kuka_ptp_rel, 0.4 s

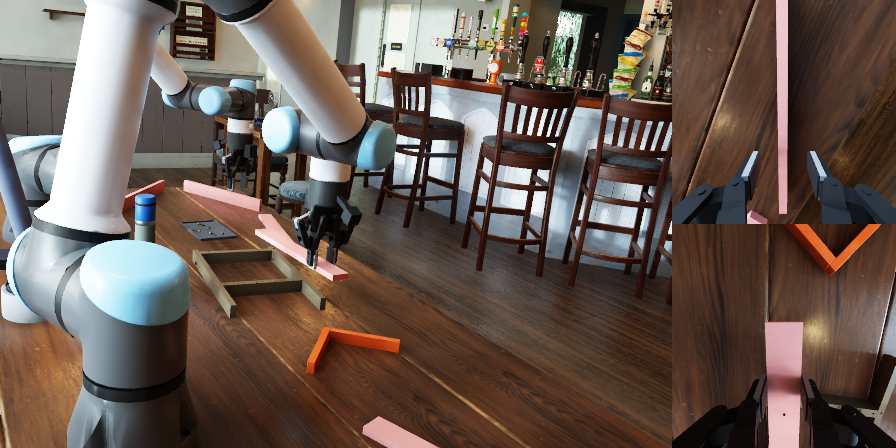R joints 20 12 115 127 91 108, 486 -123 859, 0 -2 -100, -100 -4 1, 34. L joints -32 24 104 128 90 -96, 624 614 830, -1 0 -100, 90 43 0, 50. Camera -118 -1096 1239, 52 81 -27, 85 -52 10

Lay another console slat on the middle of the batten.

R: PTP_REL {A1 3.64, A2 3.33, A3 -0.37, A4 2.91, A5 0.08, A6 11.93}
R: GRIP(20.2)
